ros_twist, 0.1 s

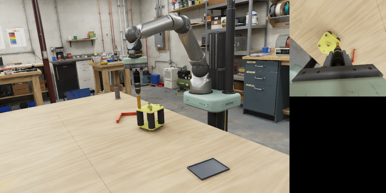R 624 175 238, -1 -1 -100, 87 -50 0, 30. Base. Camera 1103 1093 426, -47 -85 -24, -86 50 -7

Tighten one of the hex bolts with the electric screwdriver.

twist: {linear: {x: -0.005, y: -0.003, z: 0.001}, angular: {x: 0.00, y: 0.00, z: 0.00}}
gripper: {position: 0.001}
cmd_vel: {linear: {x: 0.000, y: 0.000}, angular: {z: 0.00}}
